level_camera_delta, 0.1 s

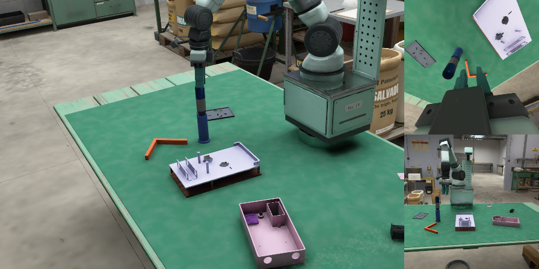R -51 583 1503, -5 100 1, -14 0 -99, 24. Camera 854, -4 46 89, 100 8 0

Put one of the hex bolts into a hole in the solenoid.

R503491552501524503500
